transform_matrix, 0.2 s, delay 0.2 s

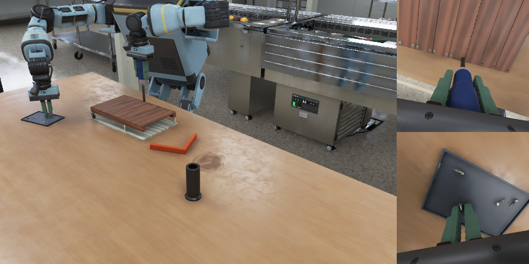R 590 -223 15, 0 0 -100, 63 -78 0, 8. L 395 127 178, 1 1 -100, -21 -98 -1, 34. Base. Camera 1590 935 619, -81 -38 -44, -42 91 0
right matrix: 0.776 0.631 0.000 0.590 0.631 -0.776 -0.001 -0.223 -0.001 0.001 -1.000 0.015; gripper: 0.008
left matrix: 0.977 -0.214 0.006 0.395 -0.214 -0.977 0.014 0.127 0.003 -0.015 -1.000 0.178; gripper: 0.034
base: 0.000 0.000 0.000

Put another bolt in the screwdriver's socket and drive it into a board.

right matrix: 0.776 0.631 0.000 0.589 0.631 -0.776 -0.001 -0.223 0.000 0.001 -1.000 0.012; gripper: 0.009
left matrix: 0.977 -0.215 0.003 0.395 -0.215 -0.976 0.011 0.127 0.001 -0.011 -1.000 0.173; gripper: 0.020
